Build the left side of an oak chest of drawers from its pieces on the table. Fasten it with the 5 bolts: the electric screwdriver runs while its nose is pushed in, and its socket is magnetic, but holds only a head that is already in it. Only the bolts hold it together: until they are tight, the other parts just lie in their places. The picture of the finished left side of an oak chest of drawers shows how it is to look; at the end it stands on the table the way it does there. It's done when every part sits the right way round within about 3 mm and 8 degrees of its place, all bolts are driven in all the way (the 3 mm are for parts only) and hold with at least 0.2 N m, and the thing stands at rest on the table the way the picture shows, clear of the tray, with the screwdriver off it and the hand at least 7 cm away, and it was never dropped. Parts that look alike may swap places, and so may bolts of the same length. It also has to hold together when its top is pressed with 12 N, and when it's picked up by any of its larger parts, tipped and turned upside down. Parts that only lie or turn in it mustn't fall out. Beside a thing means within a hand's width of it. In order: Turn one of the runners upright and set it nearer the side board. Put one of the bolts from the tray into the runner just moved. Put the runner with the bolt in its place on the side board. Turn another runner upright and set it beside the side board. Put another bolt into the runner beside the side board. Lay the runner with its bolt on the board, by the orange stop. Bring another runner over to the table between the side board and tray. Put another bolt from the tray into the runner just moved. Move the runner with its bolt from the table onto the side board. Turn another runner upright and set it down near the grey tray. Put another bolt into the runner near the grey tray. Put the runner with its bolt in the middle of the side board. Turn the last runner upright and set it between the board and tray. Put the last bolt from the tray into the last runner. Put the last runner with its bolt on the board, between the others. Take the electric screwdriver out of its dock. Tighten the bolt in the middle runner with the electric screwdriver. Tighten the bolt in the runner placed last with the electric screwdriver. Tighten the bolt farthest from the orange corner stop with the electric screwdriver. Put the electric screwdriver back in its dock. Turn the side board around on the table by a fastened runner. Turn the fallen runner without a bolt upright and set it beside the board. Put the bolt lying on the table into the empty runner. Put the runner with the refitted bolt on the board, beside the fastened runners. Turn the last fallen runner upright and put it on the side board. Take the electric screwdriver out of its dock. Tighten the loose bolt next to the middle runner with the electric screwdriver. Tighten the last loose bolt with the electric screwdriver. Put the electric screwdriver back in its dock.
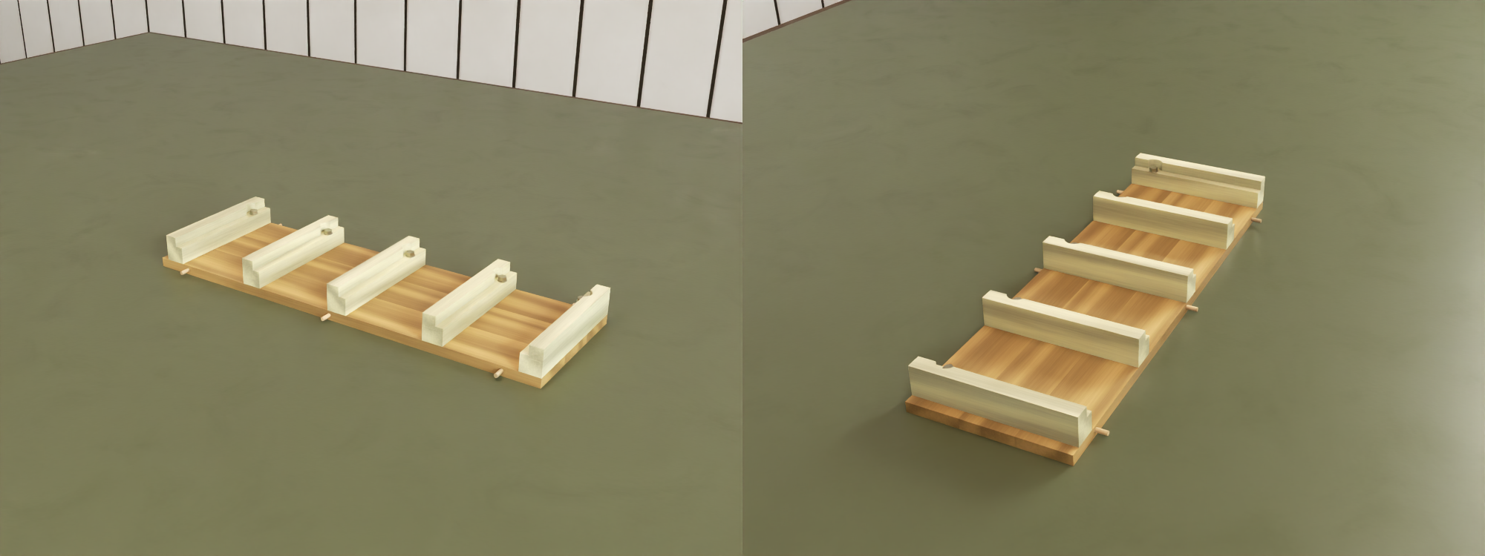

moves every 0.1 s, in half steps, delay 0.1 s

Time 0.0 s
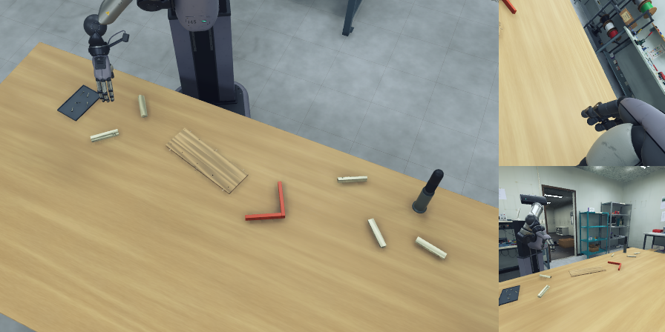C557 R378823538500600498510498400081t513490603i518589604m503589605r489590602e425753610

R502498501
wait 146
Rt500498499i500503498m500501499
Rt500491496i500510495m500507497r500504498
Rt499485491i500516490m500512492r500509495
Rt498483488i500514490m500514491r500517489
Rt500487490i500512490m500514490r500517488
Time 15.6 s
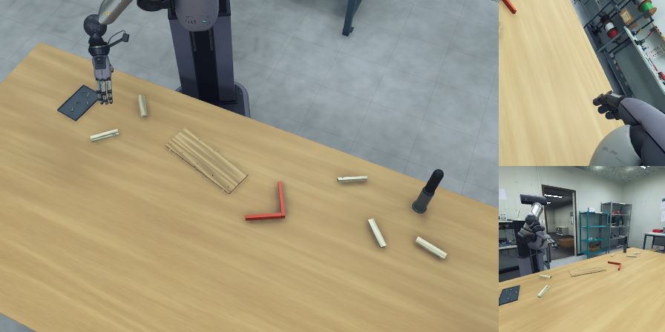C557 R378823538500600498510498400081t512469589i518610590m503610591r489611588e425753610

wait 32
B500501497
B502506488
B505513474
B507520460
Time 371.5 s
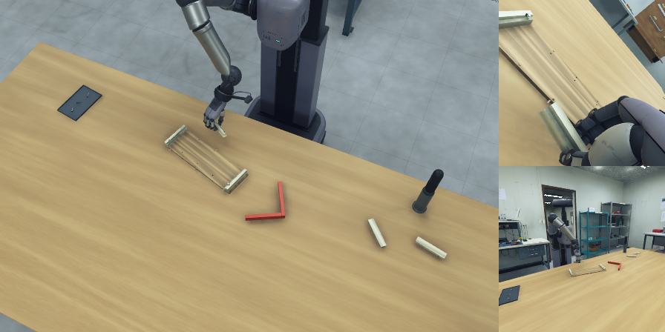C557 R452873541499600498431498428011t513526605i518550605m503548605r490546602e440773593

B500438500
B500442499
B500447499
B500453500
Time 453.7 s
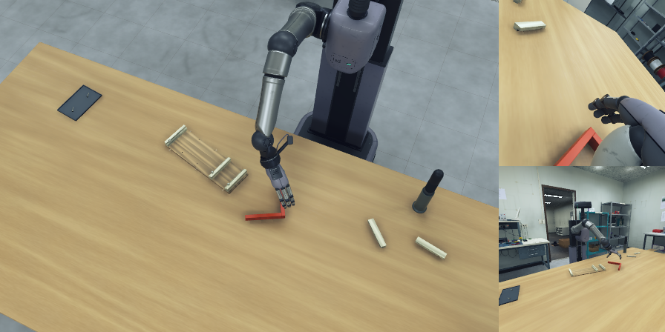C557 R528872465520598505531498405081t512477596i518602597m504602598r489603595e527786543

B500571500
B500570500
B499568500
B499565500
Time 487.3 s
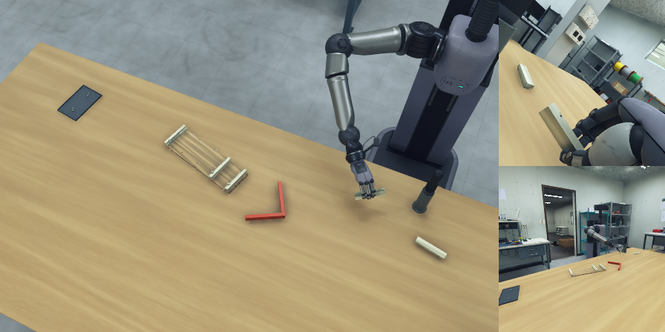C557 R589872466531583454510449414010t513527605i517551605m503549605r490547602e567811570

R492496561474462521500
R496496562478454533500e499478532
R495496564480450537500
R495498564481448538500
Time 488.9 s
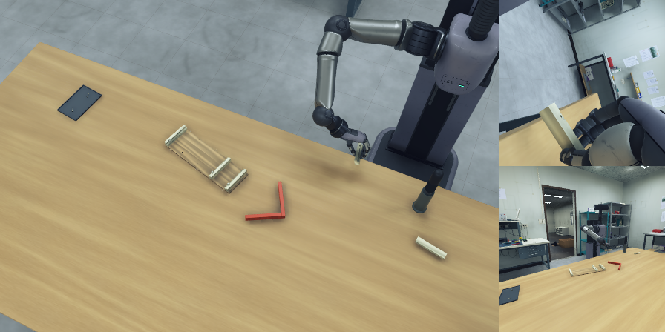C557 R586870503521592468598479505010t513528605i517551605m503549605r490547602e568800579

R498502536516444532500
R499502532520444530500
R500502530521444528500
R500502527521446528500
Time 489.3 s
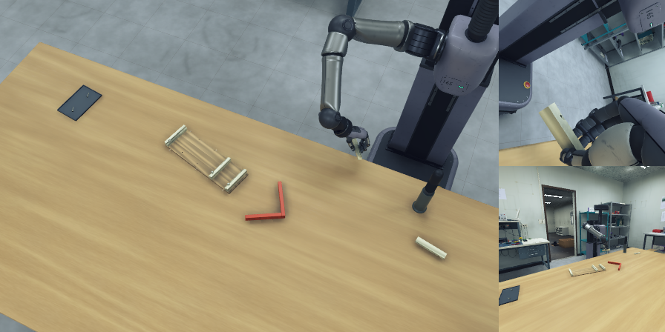C557 R586871509513598482594494535010t513528605i517551605m503549605r490547602e570793571

R501502526521450526500
R501502526519454522500
R500502523516458515500
R500504520514462511500
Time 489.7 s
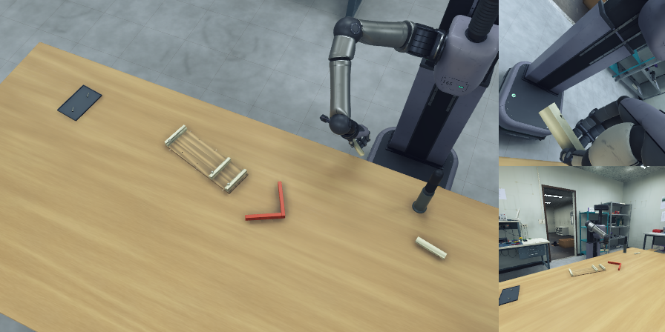C557 R586872515503600496580500561010t513528605i517551605m503549605r490547602e573789564

R501506516511468506500
R500506513508474503500
R501506508504482501500
R501502506
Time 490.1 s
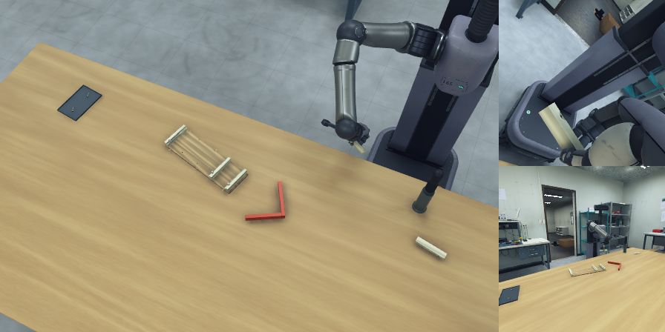C557 R586873517501600501570499571010t513528605i517551605m503549605r490547602e574788560

hold
R502498501500498500500
hold
hold
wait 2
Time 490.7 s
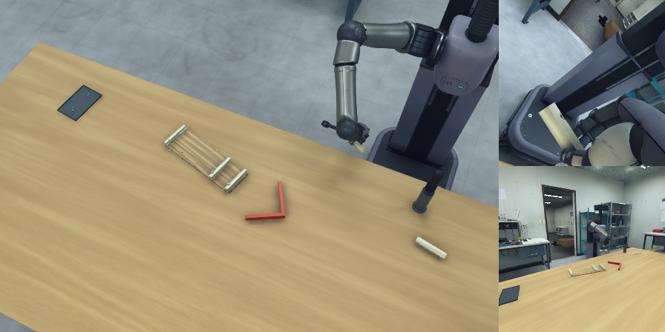C557 R586874517501600501569499572010t513528605i517551605m503549605r490547602e574788560

B500497500
B501492500
B503487500
B504482500
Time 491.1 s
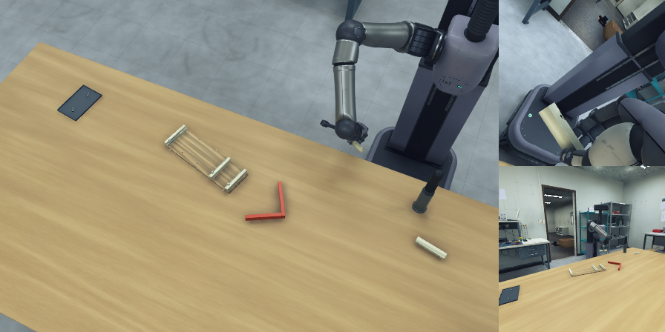C557 R583873518501600501569499572010t513528605i517551605m503549605r490547602e571788561

B504476500
B505470500
B506465500
B506461500
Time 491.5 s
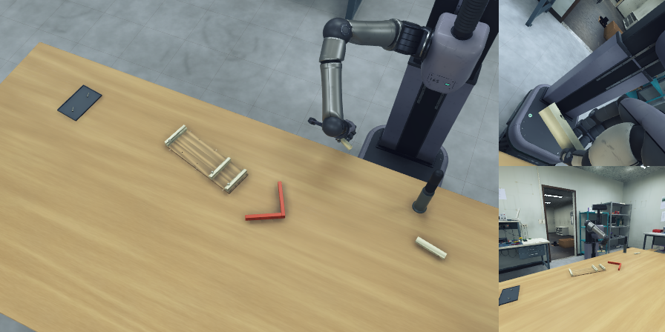C557 R571873521501600501569499572010t513528605i517551605m503549605r490547602e559788564

B507457500
B508453500
B509448499
B510444499
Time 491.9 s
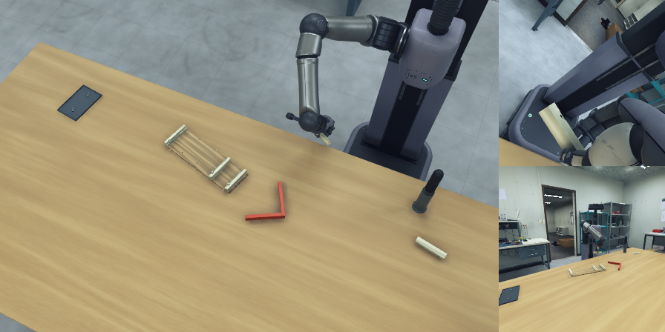C557 R551873527501600501569499572010t513528605i517551605m503549605r490547602e539788570

B510441500
B510438500
B511435500
B512432500
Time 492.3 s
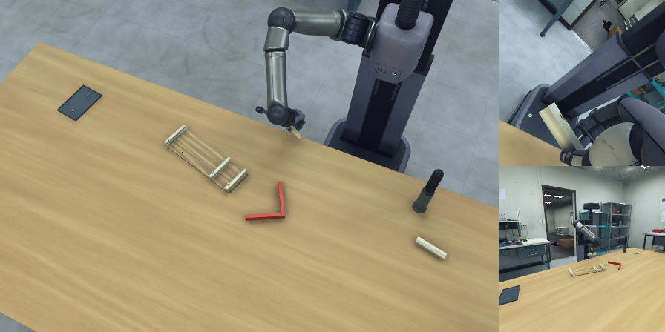C557 R521873535501600501569499572010t513528605i517551605m503549605r490547602e513788577

B512431500
B512429500
B512428499
B512427499
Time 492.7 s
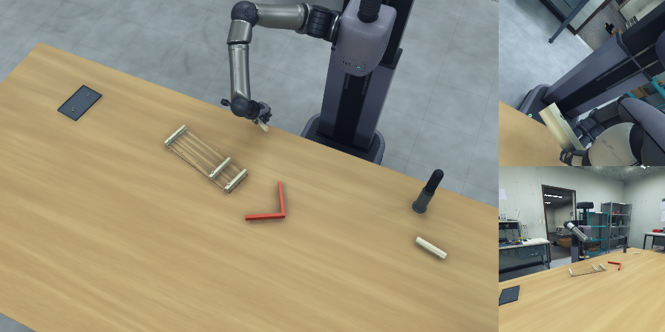C557 R495873543501600501569499572010t513528605i517551605m503549605r490547602e483788585

B513427500
B513427500
B512427500
B512428500
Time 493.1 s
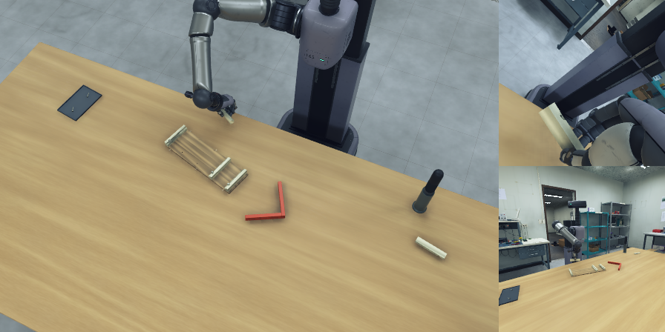C557 R463874551501600501569498572010t513528605i517551605m503549605r490547602e452788594

B512430500
B512432500
B511433500
B511435499
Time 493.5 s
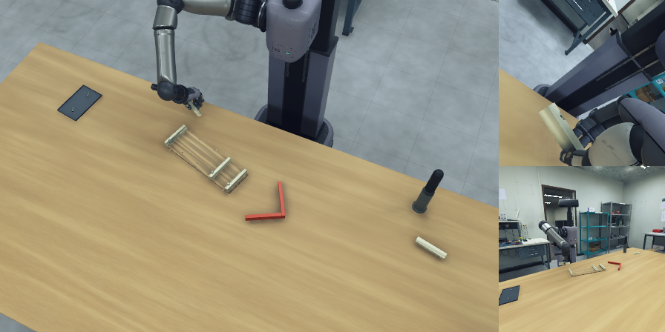C557 R434874560501600501569498572010t513528605i517551605m503549605r490547602e422788602

Ri501494498 B510439499
B510442500
B510446500
B509449500
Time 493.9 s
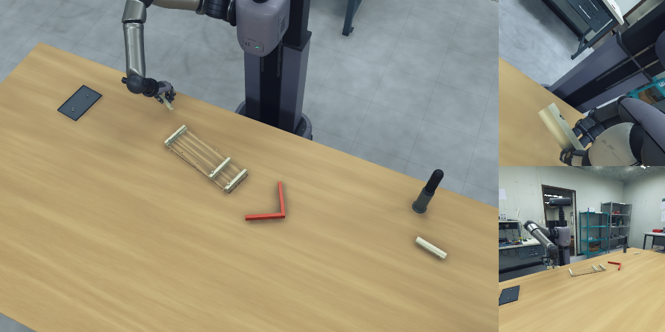C557 R409873567501600501570499572010t513528605i518551605m503549605r489547602e397788609

Rt500512496 B508453500
B507458500
B506463500
B505467500
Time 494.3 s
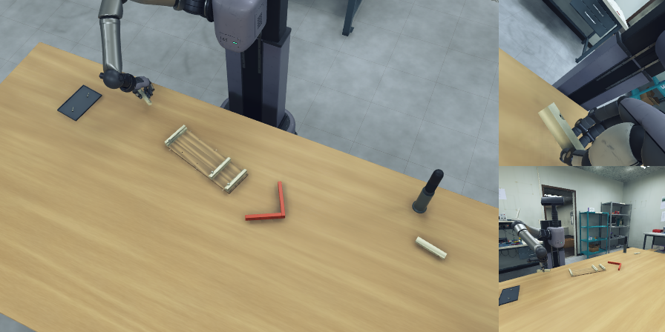C557 R391874572501600501570498572010t513528605i518551605m503549605r489547602e379788615

B505472500
Ri499494498 B504478500
B503483500
B502489500
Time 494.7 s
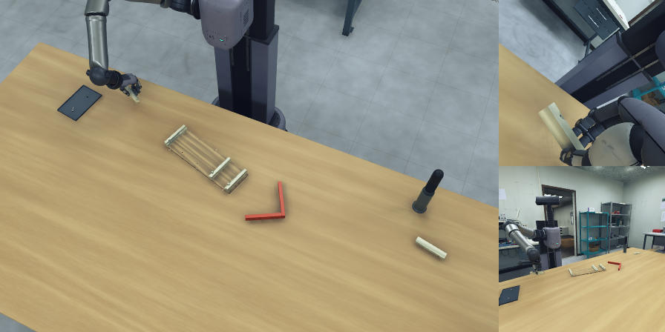C557 R381874575501600501570498572010t513528604i518551605m503549605r489547602e369788617

B501494500
Rm500497498
hold
hold
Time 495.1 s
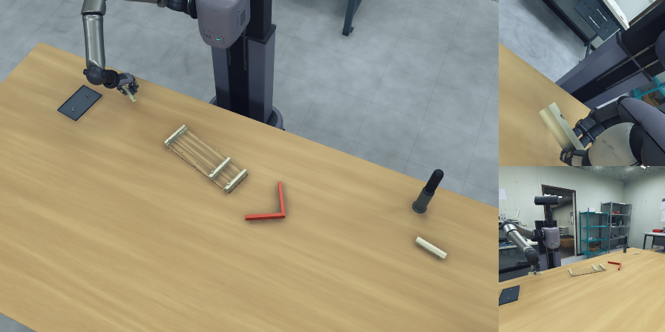C557 R379873575501600501570499572010t513528604i517551605m503549605r489547602e368788618

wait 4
Rm501497499
hold
hold
hold
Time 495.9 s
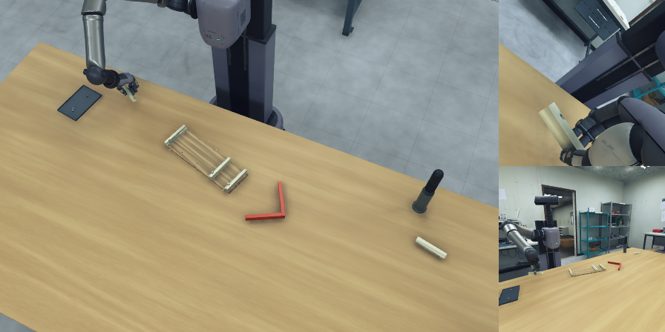C557 R379874575501600501570499572010t513528604i517551605m504550605r489547602e368788618

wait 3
R500510497
R498524496
R499534494
R499538494
R501534498
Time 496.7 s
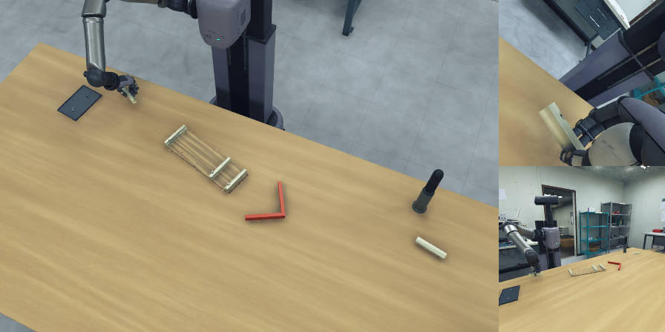C557 R379877574501600501570498572010t513528604i517551605m504550605r489547602e367790615

R500526500
R500520500
R500514500
R502510501
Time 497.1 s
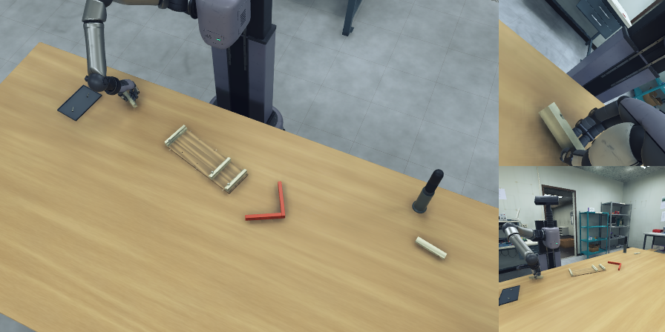C557 R379882574501600501570498572010t513528604i517551605m504550605r489547602e367793614

R502506501t500510497i500494499m500497499
Rt500504499i500498500m500499500r500499500
Rt500499500i500501500m500501500r500501500
Rt500498500i500502500m500502500r500502500
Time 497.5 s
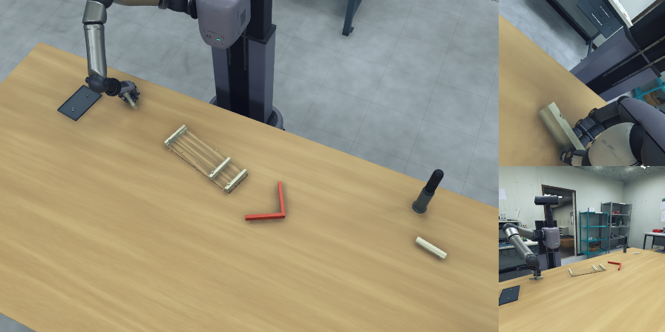C557 R379883574501600501570499572011t513527605i518552606m504550605r489547602e367793614

Rt500497500i500503500m500503500r500504500
Rt500496500i500504500m500504500r500504500
Rt500493500i500507500m500508500r500509500
Ri500505500r500509500
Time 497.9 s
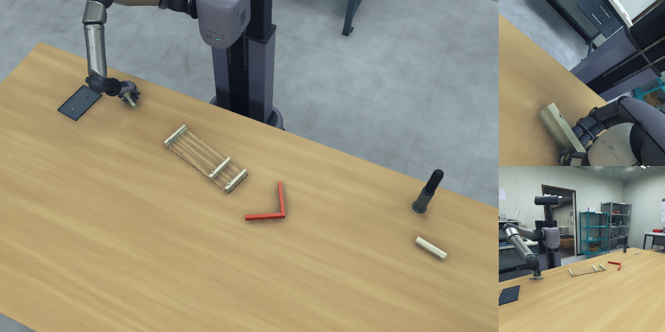C557 R379883574501600501570499572021t513522605i518557606m504555605r489553602e367793614

Rr500508500
hold
Rm500501500
hold
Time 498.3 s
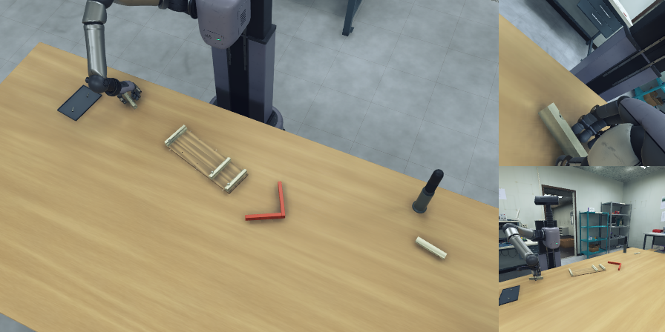C557 R379883574501600501570499572029t513519605i518560606m504560605r489561602e367793614

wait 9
R502494501
R502486501
R502476501
R502466501
R500460500
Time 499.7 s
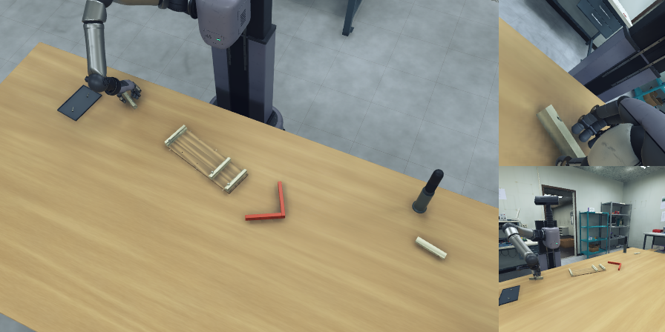C557 R378881575501600501570499572029t513519605i518560606m504560605r489561602e367791615

R500462500
R502474501
R502486501
hold
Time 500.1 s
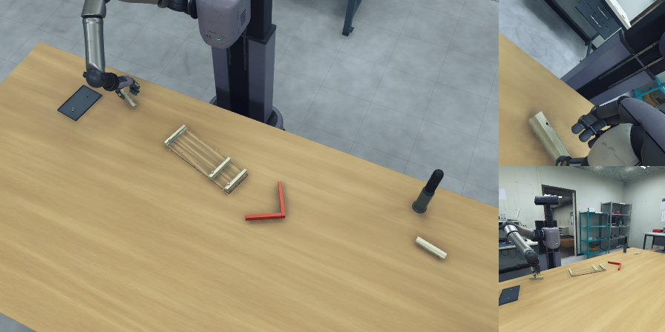C557 R378876575501600501570499572029t513519605i518560606m504560605r489561602e368789617

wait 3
Ri500501500
Rt499495501i499506501m500495497r500498499
Rt500486501i498516501m500483486r501486492
Rt500477500i496524499m501479472r502475477
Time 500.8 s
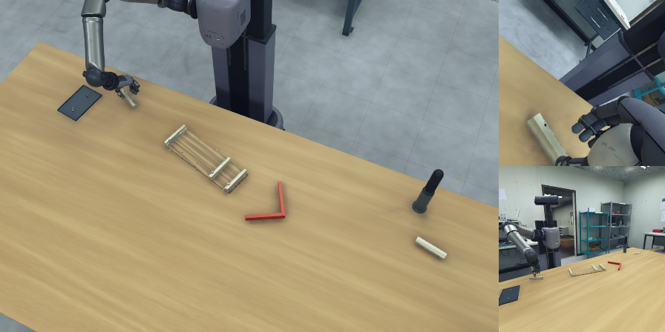C557 R378876575501600501570499572032t513516605i517563606m504557603r489559602e368789617

Rt500476498i496522497m502483466r502476462
Rm501492475r501489465
Rt500492498r501497480
Rm500499495r500501491
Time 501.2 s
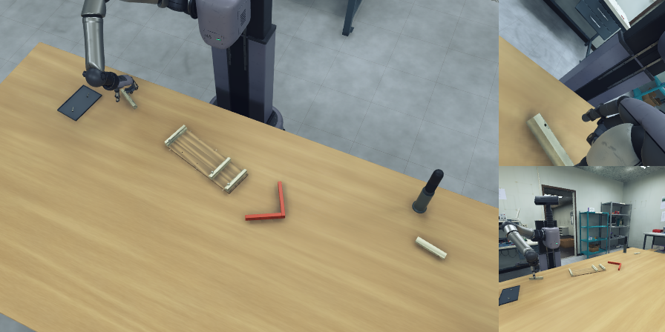C557 R378876575501600501570499572059t512491604i513588604m505536566r491534560e368789617

Ri500501500m500500496r500500496
Rm500501497r500500497
hold
hold
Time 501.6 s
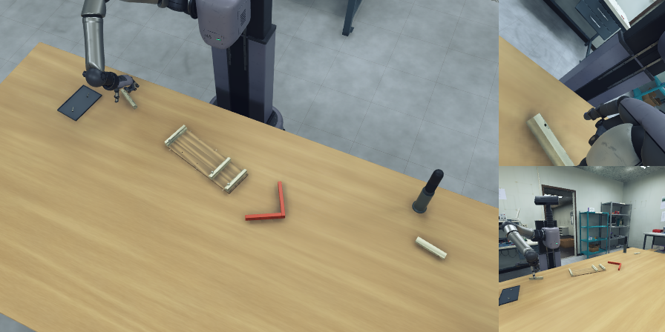C557 R378876575501600501570499572061t513490603i513589604m505537562r492534556e368789617

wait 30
R500496500500502500500t500505501i500495501
R497486500502508501500t500509499i499489497
R490476500503518502500t500512495i500488495
R480472500504532505500t500513489i500487487
R469474502506544505500t500511488i501489489
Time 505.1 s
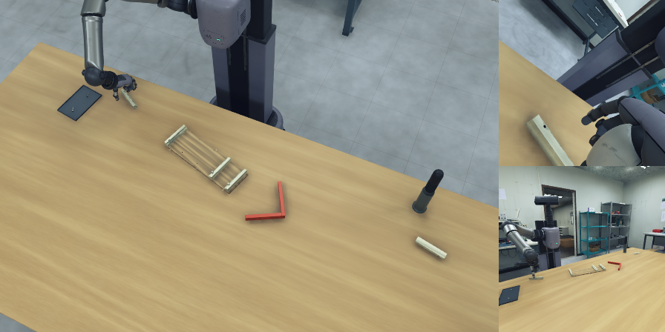C557 R377873575501600502574498568043t513501601i513576601m505537562r492534556e367788618

R455480504508554506500t501511491i501490493
R442486504511562506500t501511496i501490498
R432494504512568507500t501510498i501488500
R426502502514570505500t501511499i501488500
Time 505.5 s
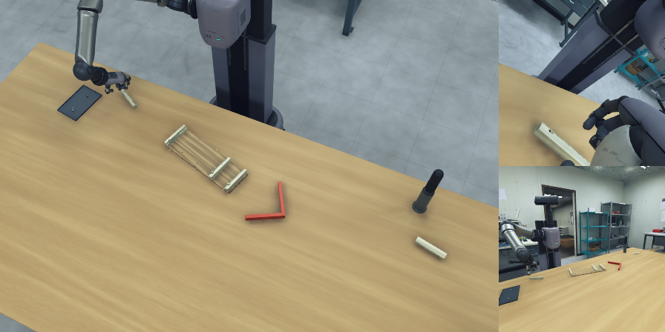C557 R367870575499600508593498538019t514516591i514560592m505537563r492534556e366789622

R423508502515572504500i501495500
R422512501513572502500i501495500
R420512503514572501500t500505500
R422514504513570500500t499496500i500496499
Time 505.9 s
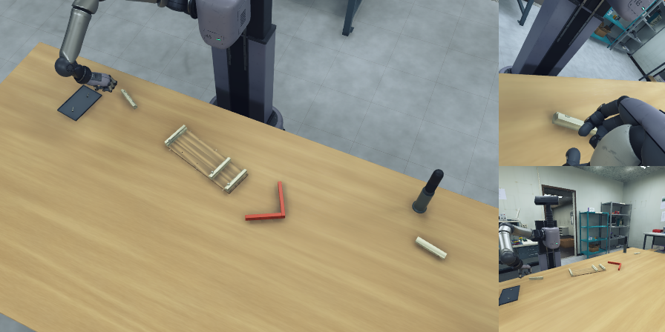C557 R354872576503599516600498498007t515525590i515552592m505537562r492534556e365794622

R425518504513570500500t500503498i501491496m500500498r500500498
R428522503511568498500t501509495i502487493m500500497
R435524504511564498500t502514494i503487492r500500497
R442524504510556497500t500496502i499507503m501500500r500500499
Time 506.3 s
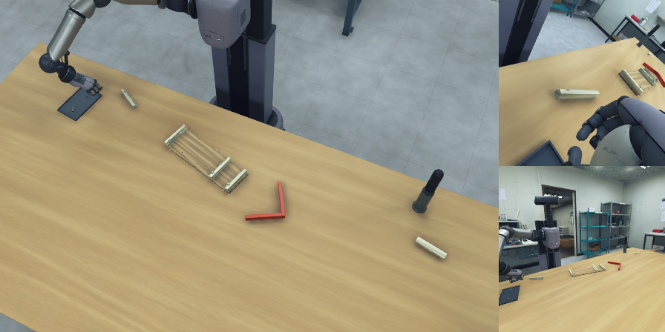C557 R342875577510598520593498464000t515530588i517542587m505537560r492534554e363801621

R454524505508548496500t499496502i498510505m500500502r500500502
R465522504505540496500
R478520503505532496500t500500501m500500502
R487516500504524498500
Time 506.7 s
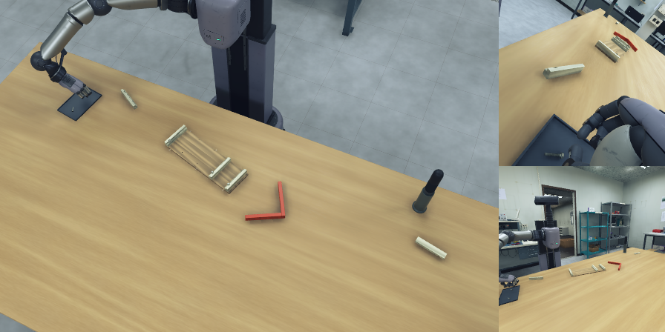C557 R335880578518596520580498440004t514527589i515551591m505537561r492534555e363807620

hold
hold
hold
R502498501
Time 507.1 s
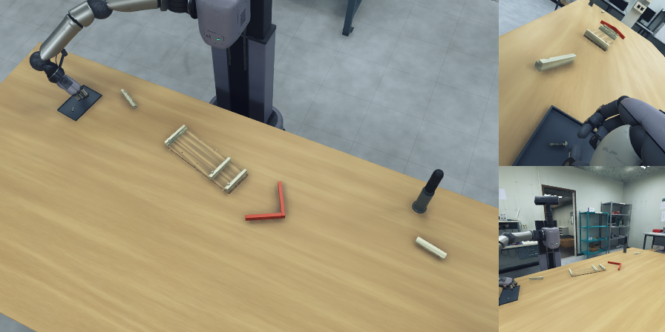C557 R333881578521596520575498434004t515528590i515551592m506537562r492534556e363809619

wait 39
R503500502t500498500i500502500
R508504506
R514510511i500501500
R516518512
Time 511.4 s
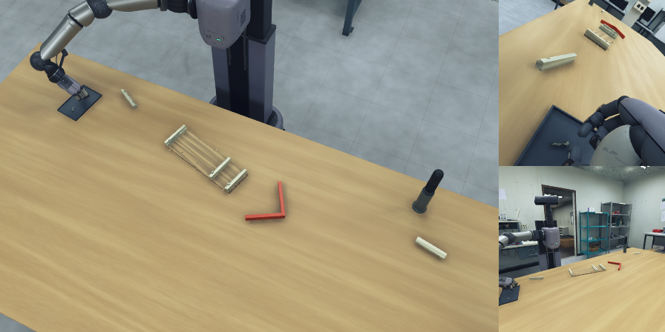C557 R334882578521596520575498434006t515526590i515553592m506537562r492534556e362808620

R514522511
R510520507
R505516504
hold
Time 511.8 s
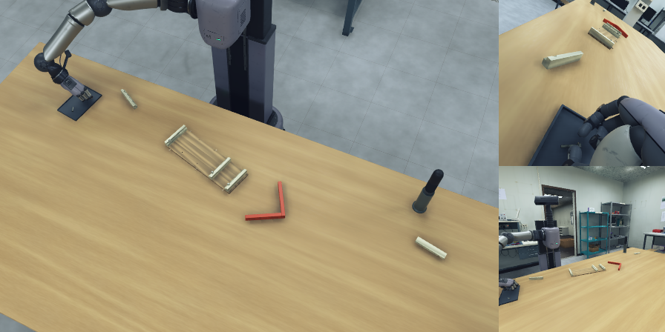C557 R335886580521596520575498434006t515526590i515553592m506537562r492534556e362808622

R502504501
hold
hold
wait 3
R503500500500502500500
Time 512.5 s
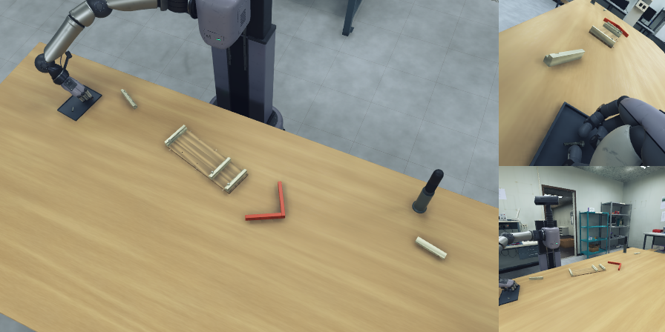C557 R335886580520596520575498434006t515526590i515553592m506537562r492534556e362809622

R503504500
hold
R503504500
R503504500
R503504500
R502498501t500500501
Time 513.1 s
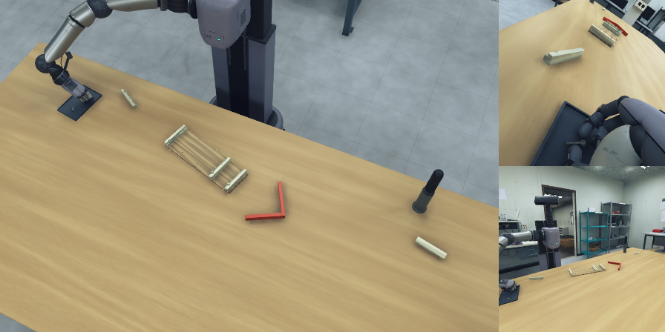C557 R336887580521596520574498433006t515526590i515552591m506537562r492534556e362810621

hold
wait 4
Rt500501501i500498500
Rt500504500i501495500
hold
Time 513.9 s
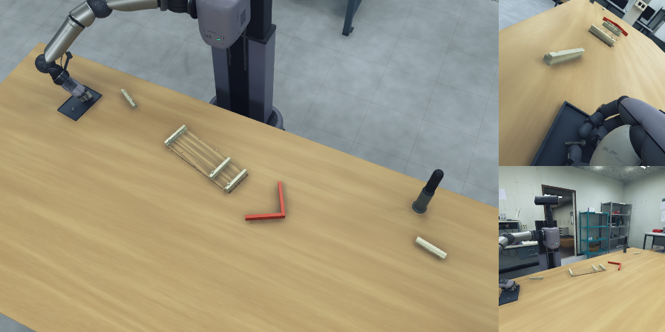C557 R335887580521596520574498433005t515527590i515552592m506537562r492534556e362809622

Ri501495500
Rt500502500i500495500
Rt500502500i500495500
Rt500503501i500496500
